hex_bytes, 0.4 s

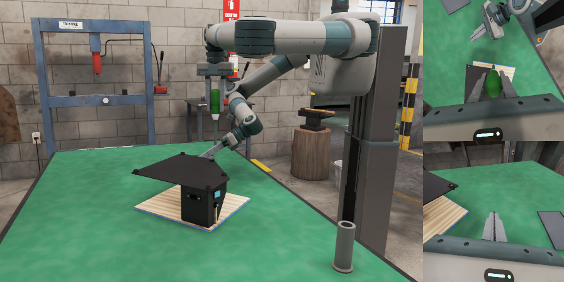R -40 410 1385, -84 54 -6, 3 14 99, 2. L 15 173 1227, 0 100 0, 97 0 -23, 36. Base. Camera 486, 0 24 97, 100 0 0

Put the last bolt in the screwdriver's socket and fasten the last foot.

7854BB6939C4A8C621FFFA0375889D800800800CB6800800800
